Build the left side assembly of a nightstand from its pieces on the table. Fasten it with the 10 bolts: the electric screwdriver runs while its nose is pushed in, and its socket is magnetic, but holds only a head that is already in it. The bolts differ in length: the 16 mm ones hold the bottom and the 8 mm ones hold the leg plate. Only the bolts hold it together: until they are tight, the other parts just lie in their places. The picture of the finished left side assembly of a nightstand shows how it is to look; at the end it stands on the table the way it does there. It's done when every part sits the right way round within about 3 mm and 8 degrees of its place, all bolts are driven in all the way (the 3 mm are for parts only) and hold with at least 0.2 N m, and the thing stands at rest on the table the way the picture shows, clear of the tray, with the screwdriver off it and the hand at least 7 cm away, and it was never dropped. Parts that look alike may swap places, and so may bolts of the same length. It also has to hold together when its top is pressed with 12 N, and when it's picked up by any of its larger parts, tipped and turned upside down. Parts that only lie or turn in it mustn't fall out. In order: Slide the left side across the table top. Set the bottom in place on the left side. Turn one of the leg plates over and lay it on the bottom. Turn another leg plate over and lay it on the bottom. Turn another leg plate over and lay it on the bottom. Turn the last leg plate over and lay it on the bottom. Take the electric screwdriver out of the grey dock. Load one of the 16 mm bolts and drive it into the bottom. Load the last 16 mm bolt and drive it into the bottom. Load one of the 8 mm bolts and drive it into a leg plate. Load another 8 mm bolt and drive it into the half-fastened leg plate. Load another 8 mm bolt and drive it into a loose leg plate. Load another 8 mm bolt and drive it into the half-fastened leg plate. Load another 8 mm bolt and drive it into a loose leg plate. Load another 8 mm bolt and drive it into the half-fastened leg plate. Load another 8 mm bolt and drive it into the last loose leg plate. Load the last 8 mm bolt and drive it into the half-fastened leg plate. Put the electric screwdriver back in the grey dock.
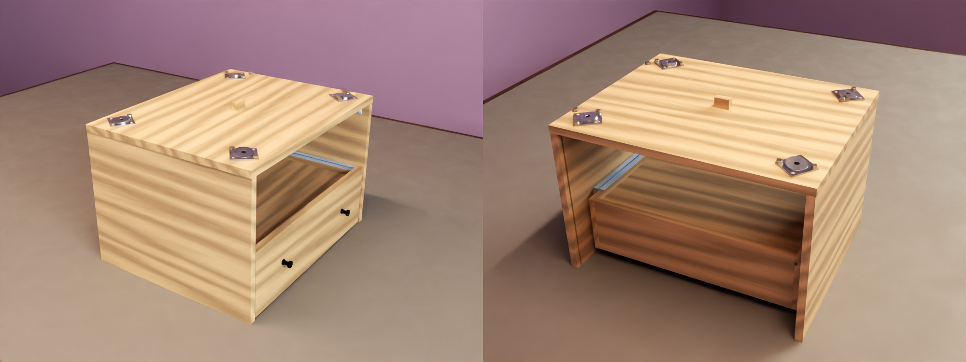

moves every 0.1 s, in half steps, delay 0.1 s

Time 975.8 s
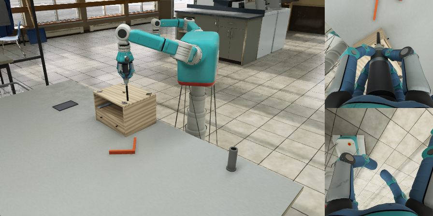C525 R486639855500600500585500553012t500487611i596500608m500513611r410500614e555590874 L454609583500600500449500414021t500515622i517500622m500481622r481500622e522579589

Li464502473m497532478r537502470 B500500502
R496496496500498500500 L510494495500498500500t499477484i464502472m497532478r537502470 B500500510
R483496488500496500500 L524494483500496500500t499477484i464502472m497532478r537502470 B500500523
R468496475500492500500 L545496468500492500500t499477484i464502472m497532478r537502470 B500500536
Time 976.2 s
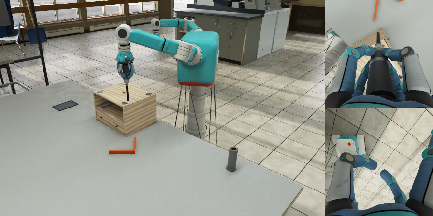C525 R484639854500600500584500554012t500487611i596500608m500513611r410500614e554591874 L456609583500600500450500413021t500515621i517500622m500481622r481500622e524579589

R459496467500490500500 L555496460500490500500t499477484i464502472m497532478r537502470 B500501546
R458498466500490500500 L554496464500490500500i464502473m497532478r537502470 B500503555
R464498464500490500500 L552496470500490500500i464502473m497532478r537502470 B500504564
R471498465500492502500 L549496476500492500500i464502472m497532478r537502470 B500505570
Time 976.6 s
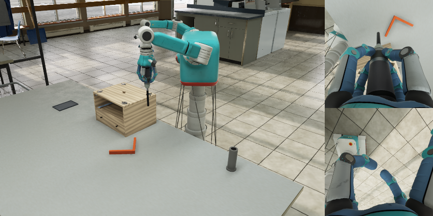C525 R465639840501600500574500567012t500487611i596500608m500513611r410500614e526593869 L481609567500600500465500406021t500515621i517500622m500481622r481500622e550582585

R479496468500494502500 L542496479500494500500i464502472m497532478r537502470 B500507573
R485496474500496500500 L530496484500496500500i464502472m497532478r537502470 B500510575
R492498478500496500500 L521494488500496500500i464502472m497532478r537502470 B501511577
R498498485 L511494490i464502472m497532478r537502469 B501514573
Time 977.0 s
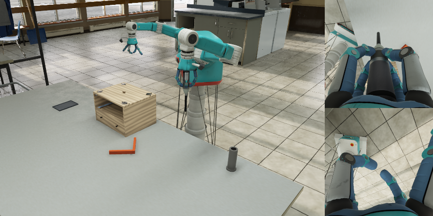C525 R437639807500600500551500586012t500487611i596500608m500513611r410500614e490595854 L533609551500600500494500400021t500515621i517500622m500481622r481500622e587584589

R506496496500500500500 L496496492500502500500i464502472m497532478r537502469 B501516564
R512498513500504500500 L473496492500504500500i464502472m497532478r537502469 B500518556
R514498522500506500500 L464494493500506500500i464502472m497532478r537502470 B500520550
R515498523500508500500 L462494492500506500500i464502472m497532478r537502470 B500521541
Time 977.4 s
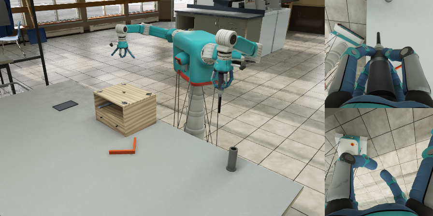C525 R423639779500600500532500595012t500487611i596500608m500513611r410500614e464595838 L569609548500600501514501401021t500515621i517500622m500481622r482500622e613583598

R516498529500508500500 L457496490500508500500i464502472m497532478r537502470 B499523529
R517498538500508500500 L445496491498510499500i464502472m497532478r537502470 B498524517
R518496544500510500500 L442494495498510499500i464502472m497532478r537502470 B497524510
R518494539500508500500 L453494497500508500500i464502472m497532478r537502470
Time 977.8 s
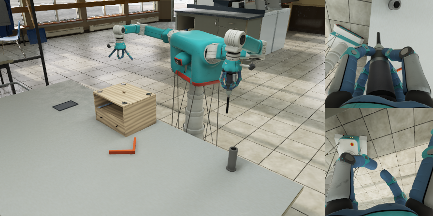C525 R421639773500600500529500596012t500487611i596500608m500513611r410500614e457593835 L574609547500600500517500401021t500515621i517500622m500481622r481500622e617580600

R514496527500506500500 L467496496i464503472m497532478r537502470
R507498516500504500500 L479496499499502502500i464503472m497532478r537502470
R504498509 L488496500499502502500i464503472m497532478r537502470
R506496506 L497494501500502500500i464503472m497532478r537502470
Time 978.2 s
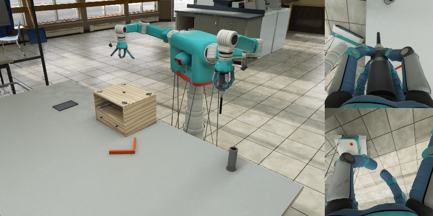C525 R423639778500600500534499594012t500487611i596500608m500513611r410500614e461592840 L567609546500600500514500401021t500515621i517500622m500481622r481500622e612578598

R504496505 L499494502i464503472m497532478r537502470
R502496504500502500500 L497496501i464503472m497532478r537502470
R501496503 L497494501t499477484i464503472m497532478r537503469
Lt499477484i464503472m497532478r537503469
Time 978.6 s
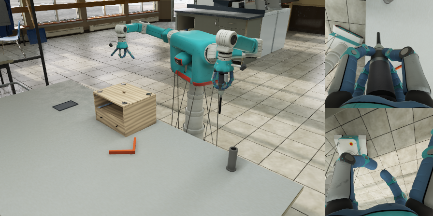C525 R423639779500600500534499594012t500487611i596500608m500513611r410500614e461592840 L566609546500600500513500401021t500515621i517500622m500481622r481500622e611578598

L502496501t499477484i464503472m497532478r537503470 B500500500
R502498501 Lt499477484i464503472m497532478r537503470
Lt499477484i464503472m497532478r537503469
Lt499477484i464503472m497531478r537503469
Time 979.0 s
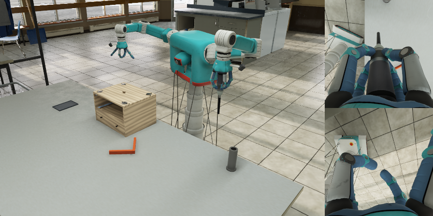C525 R423639779500600500535500594012t500487611i596500608m500513611r410500614e461592840 L565609545500600500513500401021t500515621i517500622m500481622r481500622e610578597

Li464503472m497531479r537503470
Li464503472m497531479r537503470
Li464503472m497531479r537503470
Li464503472m497531479r537503470
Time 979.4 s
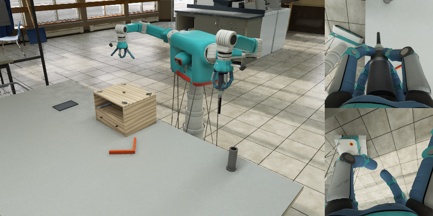C525 R423639779500600500534500594012t500487611i596500608m500513611r410500614e461592840 L566609546500600500513500401021t500515621i517500622m500481622r481500622e611578598

Li464503472m497531479r537503470
Lt499477484i464503472m497531478r537503469
Lt499477484i464503472m497531478r537503469
Li464503472m497531479r537503470
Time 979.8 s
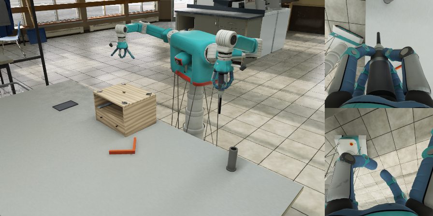C525 R424639779500600500534500594012t500487611i596500608m500513611r410500614e461592840 L566609546500600500513500401021t500515621i517500622m500481622r481500622e611578598

Lt499477484i464503472m497531479r537503470
Lt499477484i464503472m497531479r537503470
Li464503472m497531479r537503470
Li464503472m497531479r537503470
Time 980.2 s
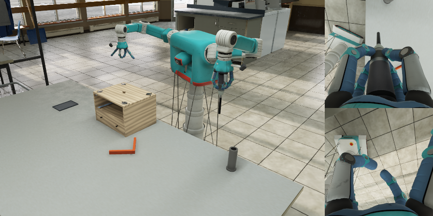C525 R424639779500600500534499594012t500487611i596500608m500513611r410500614e461592840 L566609546500600500513500401021t500515621i517500622m500481622r481500622e611578598

Li464503472m497531479r537503470
R500496496 L509494501i464503472m497531479r537503470 B507500507
R495496482500496500500 L527494503500496500500i464503472m497531479r537503470 B521500521
R485498461500492500500 L547498502500492500500i464503472m497531479r537503470 B535501533
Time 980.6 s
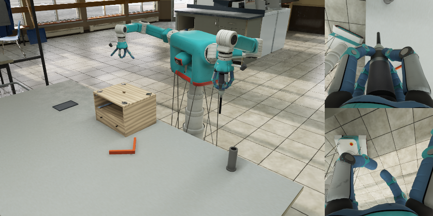C525 R423639778500600500534500594012t500487611i596500608m500513611r410500614e458592838 L566609546500600500513500401021t500515621i517500622m500481622r481500622e612578598

R482500452501490498500 L551502503501490498500t499477484i464503472m497531479r537503469 B546500541
R488500459501490498500 L555496513501490498500i464503472m497531479r537503470 B553500551
R490498464500492500500 L551494517500492500500i464503472m497531479r537503470 B555502556
R496498471500494500500 L538498508i464503472m497531479r537503470 B552503553
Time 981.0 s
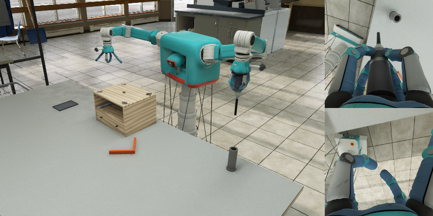C525 R399639741501600500514499599012t500487611i596500608m500513611r410500614e425594807 L587609542500600500534500406021t500515621i517500622m500481622r481500622e619580602

R505496491500498500500 L511496497t499477484i464503472m497531479r537503469 B545504540
R508496526499506501500 L473494484500504500500t499477484i464503472m497531479r537503469 B533505521
R506496556498512501500 L437494468500512500500i464503472m497531479r537503470 B518507500
R509494576498516501500 L418492461500516500500i464503472m497531479r537503470
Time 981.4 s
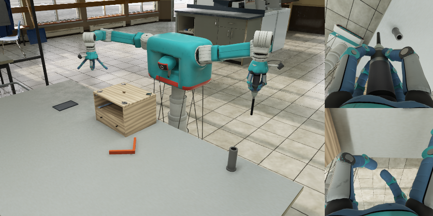C525 R383639705501600501496499600012t500487611i596500608m500513611r410500614e395594775 L603609542500600501550500413020t500515621i517500622m500481622r482500622e623580607

R511494566498514501500 L430492473498512501500i464503472m497531479r537503470
R506496532500506500500 L467494489498506501500i464503472m497531479r537503470
R502496499 L504498499500500500500i464503472m497531479r537503470
R499498487500498500500 L514498504500498500500t499477484i464503472m497531479r537503469
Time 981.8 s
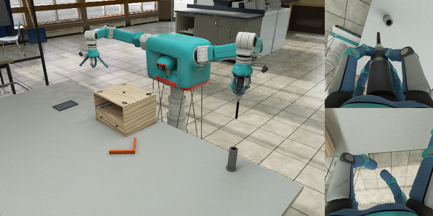C525 R382639718500600500507500600012t500487611i596500608m500513611r410500614e400592787 L583609532500600500540500408020t500515621i517500622m500481622r482500622e610577595

R500496494500498500500 L511494506t499477484i464503472m497531479r537503469
R502496499500498500500 L508492506t499477484i464503472m497531479r537503470
L507496505t499477484i464503472m497531479r537503470
L504496502t499477484i464503472m497531479r537503470
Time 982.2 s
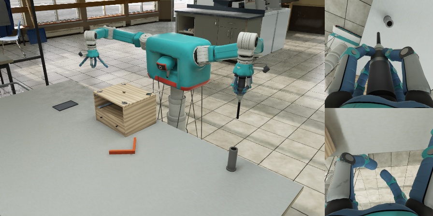C525 R382639716500600500507500600012t500487611i596500608m500513611r410500614e399592786 L584609533500600501540501409020t500515621i517500622m500481622r482500622e611578596

R500496500 Li464503472m497531480r537503470
R501498502 L500496503i464503472m497531480r537503470 B500500500
L498496501i464503472m497531480r537503470
L500496500t499477484i464503472m497531479r537503469
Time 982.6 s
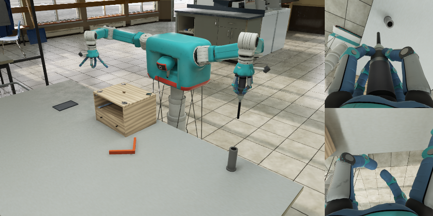C525 R382639716500600500506500600012t500487611i596500608m500513611r410500614e399592786 L585609533500600500540500409020t500515621i517500622m500481622r482500622e612578596

Li464503472m497531479r537503470
Lt499477484i464503472m497531479r537503470
L500496497t499477484i464503472m497531479r537503470
L498496491t499477484i464503472m497531479r537503469
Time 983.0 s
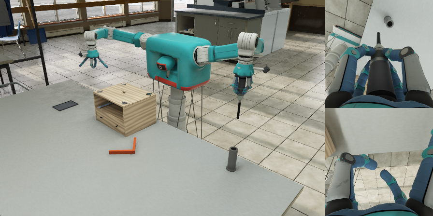C525 R382639716500600500506500600012t500487611i596500608m500513611r410500614e399592786 L585609533500600501540501409020t500515621i517500622m500481622r482500622e612578596

L495506483t499477484i464503472m497531479r537503469
L494516476498500501500t499477484i464503472m497531479r537503470
L493530471t499477484i464503472m497531479r537503470
L495544470500502503500t499477484i464503471m497531479r537503469
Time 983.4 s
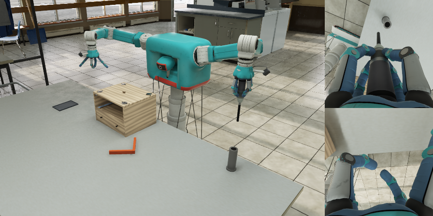C525 R382639716500600500506500600012t500487611i596500608m500513611r410500614e399592786 L584611530500600501541501409020t500515621i517500622m500481622r482500622e609578594

L495552473t499477484i464503471m497531479r537503469
L494554476498502501500i464503472m497531480r537503470
L496552480t499477484i464503472m497531479r537503470
L498546486498500501500t499477484i464503471m497531479r537503469
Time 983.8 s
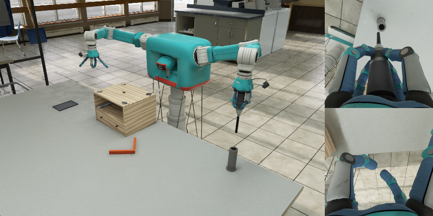C525 R382639716500600500506500600012t500487611i596500608m500513611r410500614e399592786 L582622523498600500540501408020t500515621i517500622m500481622r482500622e605579591

L499532493t499477484i464503471m497531479r537503469
L500520497498500501500i464504472m497531480r537503470
L500506500i464504472m497531480r537503470
L501498502t499477484i464504471m497531479r537503469
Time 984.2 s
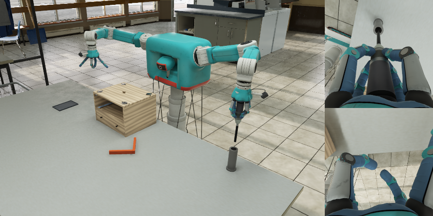C525 R382639716500600500506500600012t500487611i596500608m500513611r410500614e399592786 L581632520497600500539501408020t500515621i517500622m500481622r482500622e604580590

Lt499477484i464504472m497531479r537503469
Lt499477484i464504471m497531479r537503469
Lt499477484i464504471m497531479r537503469
Li464504472m497531480r537503470
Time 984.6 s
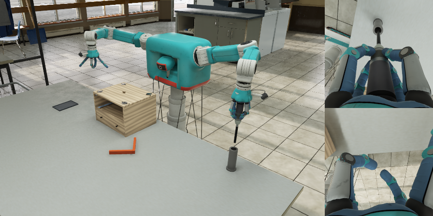C525 R382639716500600500506500600012t500487611i596500608m500513611r410500614e399592786 L582633520497600499539500408020t500515621i517500622m500481622r482500622e605580590

Li464504472m497531480r537503470
Li464504471m497531479r537503469
Li464504472m497531479r537503469
Li464504471m497531479r537504469
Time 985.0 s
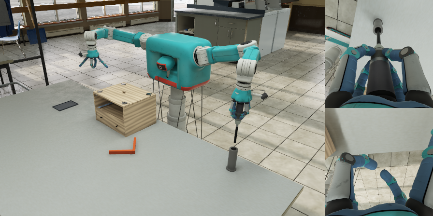C525 R382639716500600500506500600012t500487611i596500608m500513611r410500614e399592786 L582633520497600499539500408020t500515621i517500622m500481622r482500622e605580590

Li464504471m497531479r537504469
Li464504472m497531480r537504470
Li464504472m497531480r537504470
Li464504471m497531479r537504469
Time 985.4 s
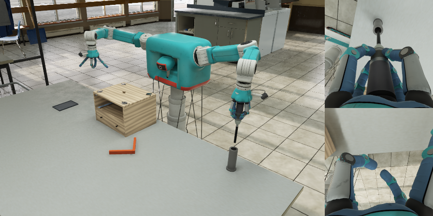C525 R382639716500600500506500600012t500487611i596500608m500513611r410500614e399592786 L582633520497600499539500408020t500515621i517500622m500481622r482500622e605580590

L501496502i464504471m497531479r537504469
L500500500i464504471m497531479r537504469
L500508500i464504472m497531480r537504470
L500518503i464504472m497530480r537504470
